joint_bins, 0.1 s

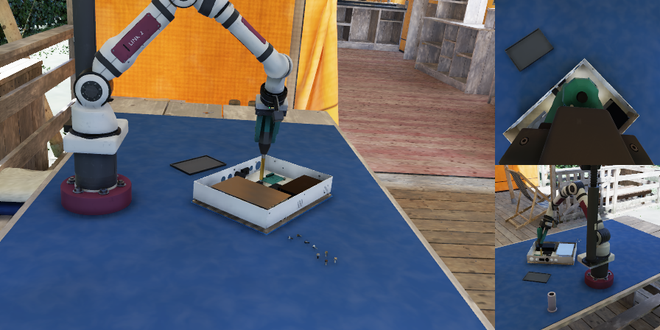R joints -6 36 94 17 62 -123, 428 154 143, -2 44 -90, 100 2 -1, 34. Camera 283 -1167 557, 7 93 -35, 100 -5 8

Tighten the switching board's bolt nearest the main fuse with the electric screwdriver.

128 128 128 129 127 128 1
